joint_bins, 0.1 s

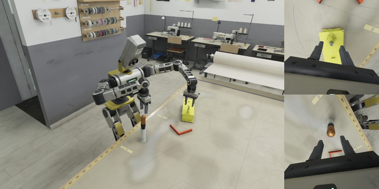R joints 104 41 -82 101 -75 103 -12, 425 -161 272, 0 3 -100, -96 26 1, 51. L joints 110 48 -114 84 -75 82 -43, 508 289 167, 1 -1 -100, -97 -24 -1, 48. Torso joints 347. Base. Camera 1200 -920 982, -64 61 -48, 69 73 1

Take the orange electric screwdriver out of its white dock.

133 128 122 127 130 127 122 118 128 128 128 128 128 129 128 112 127 128 128 128
